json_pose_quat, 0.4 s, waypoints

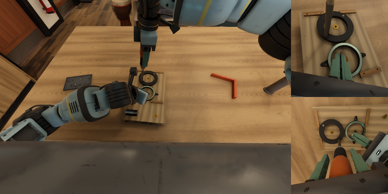R 555 9 190, -1 11 -99, -99 -10 -1, 52. L 484 16 49, 58 -33 -75, -50 -87 1, 2. Base. Camera 200 1 471, 51 1 -86, 1 -100 0
{"right": {"position": [0.555, 0.009, 0.190], "rotation": [0.038, -0.741, 0.669, 0.037], "gripper": 0.052}, "left": {"position": [0.484, 0.016, 0.049], "rotation": [0.094, 0.903, -0.239, 0.344], "gripper": 0.002}, "base": [0.000, 0.000, 0.000]}

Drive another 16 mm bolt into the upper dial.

{"right": {"position": [0.555, 0.011, 0.188], "rotation": [0.037, -0.741, 0.670, 0.032]}, "left": {"position": [0.485, 0.019, 0.033], "rotation": [0.085, 0.910, -0.238, 0.329], "gripper": 0.000}}
